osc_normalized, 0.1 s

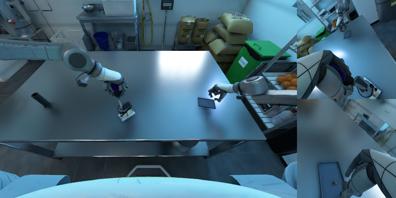R 596 -444 49, -1 6 -100, 81 59 2, 4, tips 17 36 122, 19 65 123, 7 47 80, -11 43 71. L 494 159 218, 0 9 -100, -34 94 8, 21, tips 16 -33 132, 26 -70 134, 7 -70 133, -11 -46 60. Base. Head 0 52. Camera 130 -1 641, 61 0 -79, 0 -100 0

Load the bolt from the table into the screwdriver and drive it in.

[0.000, 0.000, 0.000, 0.000, 0.000, 0.000, 0.92, 0.000, 0.000, 0.000, 0.000, 0.000, 0.000, 0.000, 0.000, 0.000, 0.000, 0.000, 0.000, -0.002, 0.000, -0.007, 0.000, 0.000, 0.000, 0.88, 0.000, 0.000, 0.000, 0.000, 0.000, 0.000, 0.000, 0.000, 0.000, 0.000, 0.000, 0.000, 0.000, 0.000, 0.000, 0.000, 0.000]
